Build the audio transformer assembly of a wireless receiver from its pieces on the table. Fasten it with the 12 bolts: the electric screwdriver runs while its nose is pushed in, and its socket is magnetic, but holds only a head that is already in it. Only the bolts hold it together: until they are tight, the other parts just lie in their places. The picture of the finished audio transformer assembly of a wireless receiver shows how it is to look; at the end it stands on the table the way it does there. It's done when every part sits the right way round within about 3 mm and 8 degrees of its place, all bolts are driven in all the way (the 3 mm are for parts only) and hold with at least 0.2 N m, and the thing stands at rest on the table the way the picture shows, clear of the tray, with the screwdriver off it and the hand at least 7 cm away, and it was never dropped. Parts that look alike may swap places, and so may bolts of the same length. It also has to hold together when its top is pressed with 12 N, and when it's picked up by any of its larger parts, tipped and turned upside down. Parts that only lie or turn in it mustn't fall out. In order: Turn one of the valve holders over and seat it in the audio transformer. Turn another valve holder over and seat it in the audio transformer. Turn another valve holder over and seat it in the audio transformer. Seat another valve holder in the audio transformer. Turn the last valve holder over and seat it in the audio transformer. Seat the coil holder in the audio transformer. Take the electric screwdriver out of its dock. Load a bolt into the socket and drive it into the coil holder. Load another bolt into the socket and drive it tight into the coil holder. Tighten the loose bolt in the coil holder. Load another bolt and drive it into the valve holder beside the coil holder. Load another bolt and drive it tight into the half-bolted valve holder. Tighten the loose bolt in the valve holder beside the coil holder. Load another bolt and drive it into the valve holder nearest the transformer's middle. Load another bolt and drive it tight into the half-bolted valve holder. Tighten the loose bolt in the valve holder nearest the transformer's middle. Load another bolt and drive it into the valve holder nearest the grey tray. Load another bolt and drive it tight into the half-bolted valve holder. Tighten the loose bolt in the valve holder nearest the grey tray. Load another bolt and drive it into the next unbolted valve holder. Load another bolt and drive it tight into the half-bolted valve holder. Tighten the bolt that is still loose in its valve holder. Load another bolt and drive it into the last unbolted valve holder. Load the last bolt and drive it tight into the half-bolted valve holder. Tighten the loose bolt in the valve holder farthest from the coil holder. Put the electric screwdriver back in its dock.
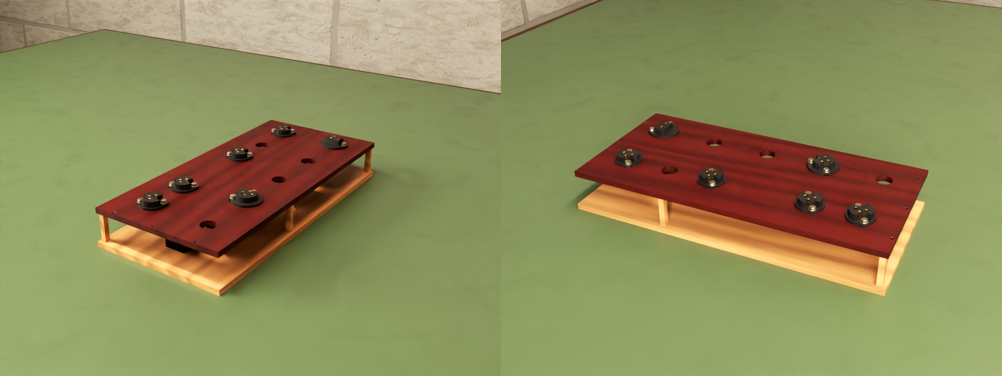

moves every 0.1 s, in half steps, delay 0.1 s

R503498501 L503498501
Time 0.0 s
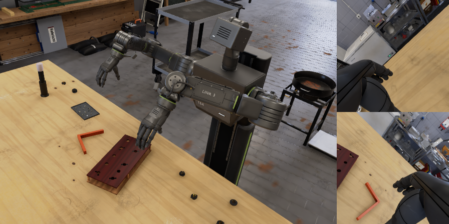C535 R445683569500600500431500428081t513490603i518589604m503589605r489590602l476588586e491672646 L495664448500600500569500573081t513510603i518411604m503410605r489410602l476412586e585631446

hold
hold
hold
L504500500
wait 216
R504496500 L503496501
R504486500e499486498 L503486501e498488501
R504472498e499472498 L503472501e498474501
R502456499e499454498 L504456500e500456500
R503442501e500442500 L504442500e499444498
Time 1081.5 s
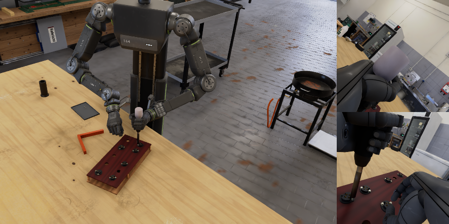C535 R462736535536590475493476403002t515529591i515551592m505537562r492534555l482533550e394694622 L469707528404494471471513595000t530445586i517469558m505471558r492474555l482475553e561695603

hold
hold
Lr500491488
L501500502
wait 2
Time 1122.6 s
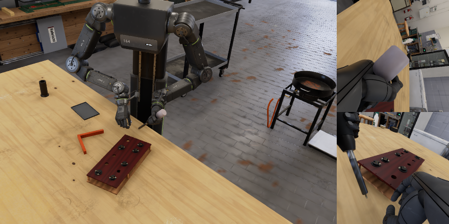C535 R468745563536592487481493402002t514529590i515550592m505537562r492534555l482533550e392695630 L493714541438474426444449565000t530445585i517469558m505471558r493474555l482475553e561697633

R494468467493496499500 L466468477475526468500l500492485
R494470467494496501500 L469472475476526470500t499497498r499491488
R492474463494496501500 L469472475476524470500
R493480461494496501500 L468474474476526470500
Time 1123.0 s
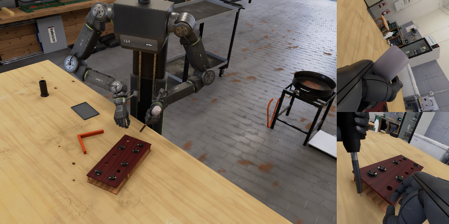C535 R467739556536592484484489402002t514529590i515550592m505537562r492534555l482533550e391694626 L486707536422476442448473581000t530445585i517469558m505471558r493474555l482475553e564697625

R492486459491494500500 L467474474475526468500
R491490460491494500500e495488473 L467474474475526468500
R491494460491494500500 L469476475476524470500r498491489
R490498458491496500500 L471480479477522473500t499497499
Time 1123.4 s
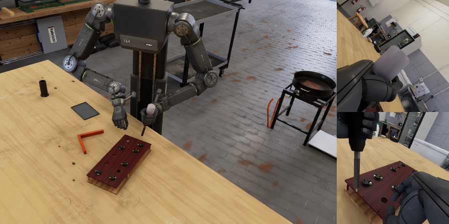C535 R466736549536591481487485402002t514529590i515550592m505537562r492534555l482533550e390692622 L480703532411484458458494591000t530445585i517469558m505471558r493474555l482475553e566696615

R490498458491496500500 L476490483482518478500
R490498458492496502500 L483502489487512484500r499491488
R491498460492494502500 L491514496493508490500
R490498463492494502500 L497522499
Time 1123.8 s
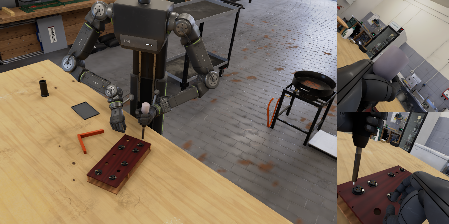C535 R465736542537590478489481402002t514529590i515550592m505537562r492534555l482533550e390691619 L476701529406491468468509594000t530445586i517469558m505471558r492474556l482475553e566694608

R489496470494496501500 L499522503
R492496480496498500500 L501516502
L501508502i500491488
L501504502501500497500t498496497
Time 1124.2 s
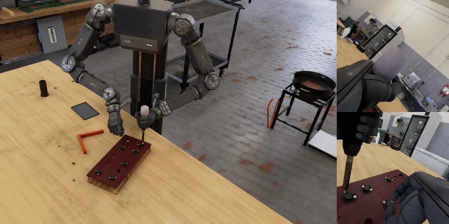C535 R463736536536590476493477403002t514529590i515550592m505537562r492534555l482533550e390690616 L475705529405492471470512595000t530446586i517469558m505471558r492474556l482475553e566693605

hold
hold
hold
Li501492488
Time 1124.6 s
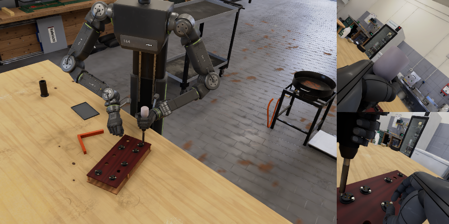C535 R463736535537590475493476403002t514529590i515550592m505537562r492534555l482533550e390690616 L475706528405493471470512595000t529445585i516469559m505471558r492474556l482475553e566693605

hold
hold
Li502492488
hold
hold
hold
Ll500492484
hold
Lm500492490
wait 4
Lt499496498
hold
L498500501
L498502501
L498502501
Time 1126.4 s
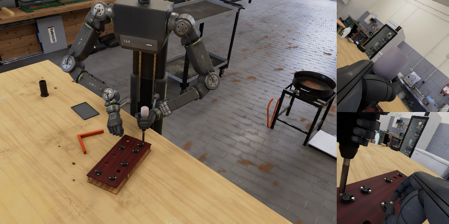C535 R463736535537590475493476403002t514529590i515550592m505537562r492534555l482533550e390690616 L475706528405493471470512595000t530445586i517469558m505471558r492474555l482475553e566693605

L498502501r499491487
hold
Li501492488
hold
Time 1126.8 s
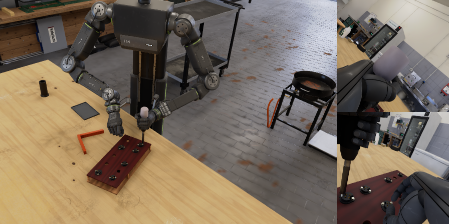C535 R463736535537590475493476403002t514529590i515550592m505537562r492534555l482533550e390690616 L475707528405493471470512595000t530445586i517469558m505471558r492474555l482475553e566694605

Ll501491485
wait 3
Ll500492485
L500498504t499497498
L498500505
Lr499491488
L496500502l500492485
hold
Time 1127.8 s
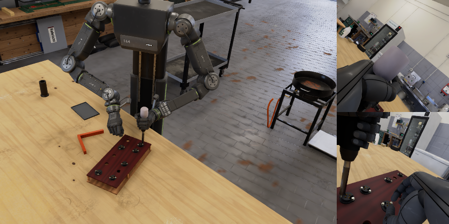C535 R463736535537590475493476403002t514529590i515550592m505537562r492534555l482533550e390690616 L474707529405493471470512595000t530445585i517469558m505471558r493474555l482475553e566694605

L501498502
Ll499492485
hold
Lm499492490
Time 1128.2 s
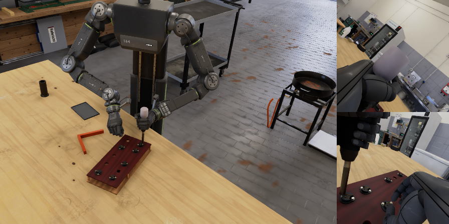C535 R463736535537590475493476403002t514529590i515550592m505537562r492534555l482533550e390690616 L474707528405493471470512595000t530445585i517469558m505471558r493474555l482475553e566694605

hold
hold
Ll500492485
hold
Lm500492490
Lt498497498
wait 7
Lm500492490
hold
Ll501491485
Lt499496498
hold
L500500500
L499502498i500492488
L499504498l500492485
L500506500
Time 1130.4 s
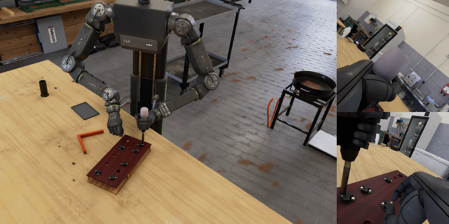C535 R463736535537590475493476403002t514529590i515550592m505537562r492534555l482533550e390690616 L475707528405493471470512595000t530445585i516469558m505471558r493474555l483475553e566694605

L500508500
L498506501
L497504504i501492487l499492486
L496506505
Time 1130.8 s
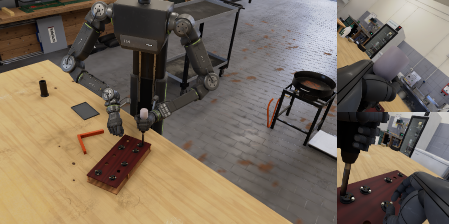C535 R463736535537590475493476403002t514529590i515550592m505537562r492534555l482533550e390690616 L474708528405493471470512595000t530445585i516469559m505471558r493474555l482475553e565694604

L497508504t499497498
hold
hold
hold
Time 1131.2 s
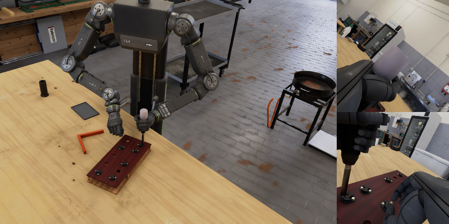C535 R463736535537590475493476403002t514529590i515550592m505537562r492534555l482533550e390690616 L474709528404494471471512595000t530445585i516469558m505471558r493474555l482475553e565694604

L499502503499500503500
Li502492488
hold
hold
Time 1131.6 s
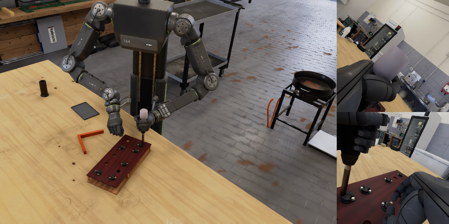C535 R463736535537590475493476403002t514529590i515550592m505537562r492534555l482533550e390690616 L474709528404494471471513595000t530445585i517469558m505471558r493474555l482475553e565694604

Ll500492485
hold
hold
L501502502
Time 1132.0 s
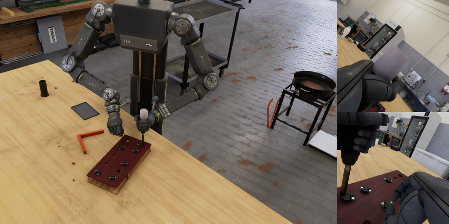C535 R463736535537590475493476403002t514529590i515550592m505537562r492534555l482533550e390690616 L474709528404494471471513595000t530445585i517469558m505471558r493474555l482475553e565694604

hold
L501504502i501492488
Lt498497499
hold
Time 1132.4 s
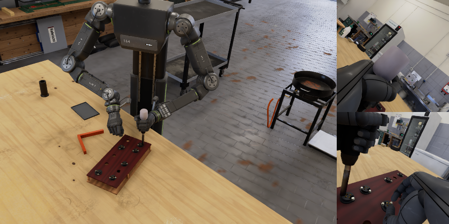C535 R463736535537590475493476403002t514529590i515550592m505537562r492534555l482533550e390690616 L474709528404494471471513595000t530445585i517469558m505471558r493474555l482475553e565694604

hold
hold
hold
Lt498496498
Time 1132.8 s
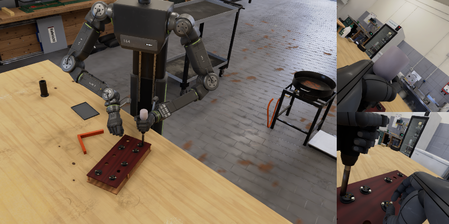C535 R463736535537590475493476403002t514529590i515550592m505537562r492534555l482533550e390690616 L474710528404494471471513595000t530446586i517469558m505471558r493474555l482475553e565694604

Lr499491489
Lt498496497
hold
hold
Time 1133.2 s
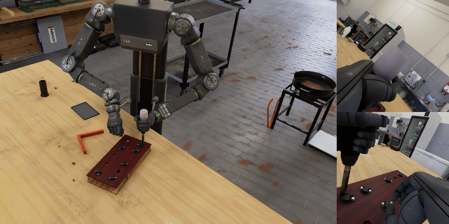C535 R463736535537590475493476403002t514529590i515550592m505537562r492534555l482533550e390690616 L474710528404494471471513595000t530446586i517469558m505471558r493474556l482475553e565694604

hold
hold
hold
L498502501
L498504501t499497498
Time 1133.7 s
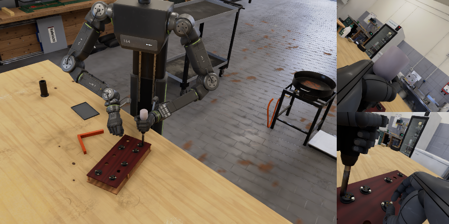C535 R463736535537590475493476403002t514529590i515550592m505537562r492534555l482533550e390690616 L474710528404494471471513595000t530445585i517469558m505471558r493474556l482475553e565694604

L498506501
L499508503i500492488r498491488
L499508503
hold
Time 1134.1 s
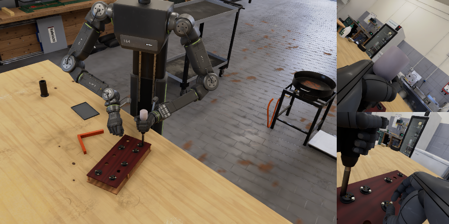C535 R463736535537590475493476403002t514529590i515550592m505537562r492534555l482533550e390690616 L474710528404495471471513595000t530445585i516469559m505471558r492474556l482475553e565694604

Lr499491488
hold
hold
Li501492487
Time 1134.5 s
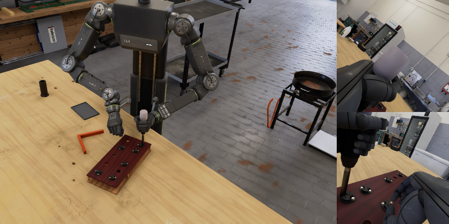C535 R463736535537590475493476403002t514529590i515550592m505537562r492534555l482533550e390690616 L474710528404495471471513595000t530445585i516469559m505471558r492474556l482475553e565694604

L499504503
hold
hold
hold
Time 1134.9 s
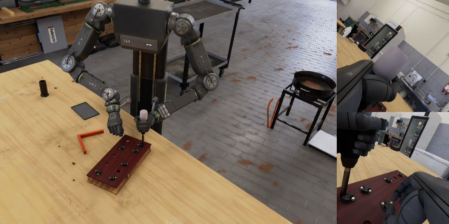C535 R463736535537590475493476403002t514529590i515550592m505537562r492534555l482533550e390690616 L474711528405495471470513595000t530445585i516469559m505470559r492474556l482475553e565694604

hold
hold
Li502492487
Lm500493489
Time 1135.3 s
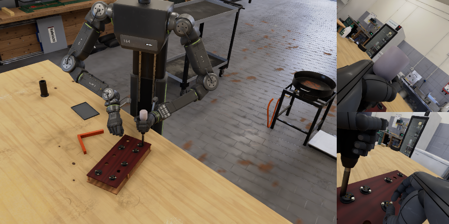C535 R463736535537590475493476403002t514529590i515550592m505537562r492534555l482533550e390690616 L474711528404495471470513595000t530445585i516469559m505470559r492474556l482475553e565694604

Lr499491487
Ll500491485
hold
hold
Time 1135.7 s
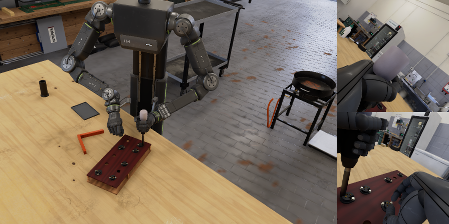C535 R463736535537590475493476403002t514529590i515550592m505537562r492534555l482533550e390690616 L474711528404495471471513595000t530445585i517469559m505471559r492474556l482475553e565694604

hold
hold
hold
Li501492488
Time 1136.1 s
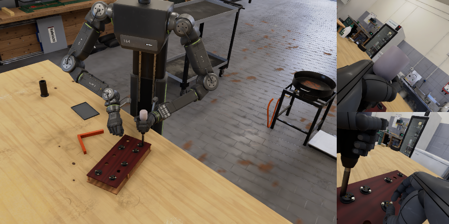C535 R463736535537590475493476403002t514529590i515550592m505537562r492534555l482533550e390690616 L474711528404495471471513595000t530445585i517469559m505471559r492474556l482475553e565694604

hold
hold
hold
hold
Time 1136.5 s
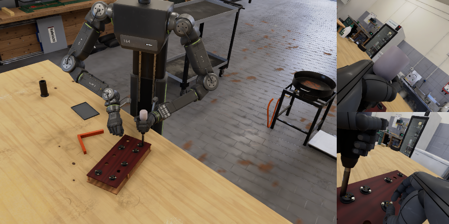C535 R463736535537590475493476403002t514529590i515550592m505537562r492534555l482533550e390690616 L474711528404495471471513595000t530445585i517469559m505471559r492474556l482475553e565694604

hold
hold
hold
L501502502
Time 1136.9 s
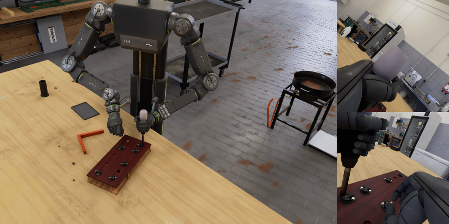C535 R463736535537590475493476403002t514529590i515550592m505537562r492534555l482533550e390690616 L474711528404495471471513595000t530445585i517469559m505471559r492474556l482475553e565694604

L501498502l500491486
L502496504
L504494503
L504492503499498503500
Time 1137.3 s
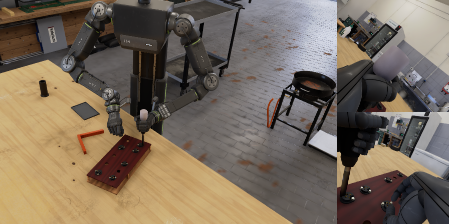C535 R463736535537590475493476403002t514529590i515550592m505537562r492534555l482533550e390690616 L474710528404495471471513595000t530445585i517469559m505471559r492474556l482475553e565694604

L503492501499494503500
L502494499499490503500i500492487
L502492499
L501490502500494500500
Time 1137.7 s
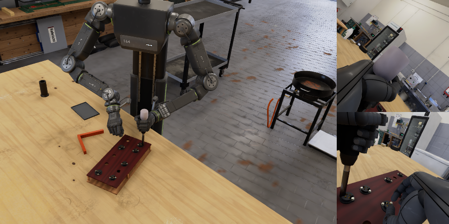C535 R463736535537590475493476403002t514529590i515550592m505537562r492534555l482533550e390690616 L475709528406493468467512594000t530445585i516469559m505471559r492474556l482475553e564695605

L501490502
Li501492487
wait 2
Lt499496498l499492486
hold
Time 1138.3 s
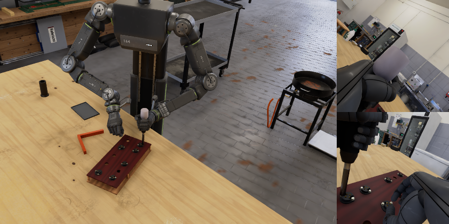C535 R463736535537590475493476403002t514529590i515550592m505537562r492534555l482533550e390690616 L475708527406493466465512593000t530445586i517469559m505471559r492474556l482475553e564695607

hold
Li502492487
hold
Lr499491486
Lm499493489
Ll500491486
L499496503r499491487
L498490501
L496488502
L490488503499502498500
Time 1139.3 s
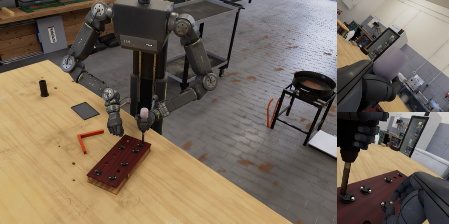C535 R463736535537590475493476403002t514529590i515550592m505537562r492534555l482533550e390690616 L475708527406493466465512593000t530445586i517469559m504471558r492474555l482475553e564695607

L479492504499504498500
L473496505499506498500m500493489
L471498504500508500500t498497498
L477502503i501492487
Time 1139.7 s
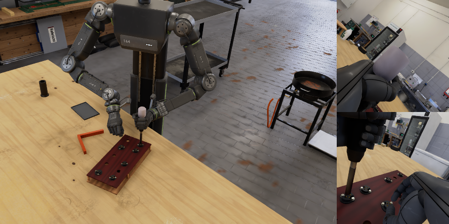C535 R463736535536590475493476403002t514529590i515550592m505537562r492534555l482533550e390690616 L472707528405493468468513594000t530445586i517469559m504471558r492474555l482475553e562696606

L486504503500504500500
L492504502
L497506504
L499506503
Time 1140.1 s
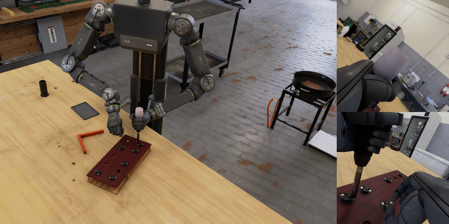C535 R463736535537590475493476403002t514529590i515550592m505537562r492534555l482533550e390690616 L469707528405492471470513594000t530445585i517469559m504471558r492474555l482475553e561696604

L499508503499500498500
L496508502m500492489
L496508502
hold
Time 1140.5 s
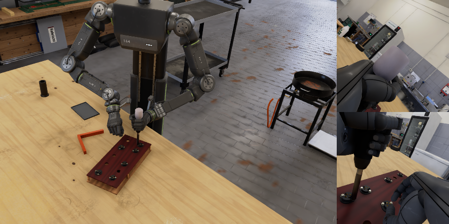C535 R463736535537590475493476403002t514529590i515550592m505537562r492534555l482533550e390690616 L469708528405493471470513594000t530445585i517469559m504471558r492474555l482475553e560696604

hold
hold
hold
hold
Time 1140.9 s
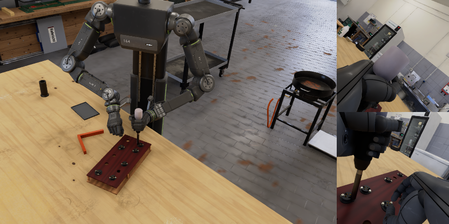C535 R463736535537590475493476403002t514529590i515550592m505537562r492534555l482533550e390690616 L468709528405494470470513594000t530445585i517469559m505471558r492474555l482475553e560696604

L499500503
hold
L498498505
L497500504
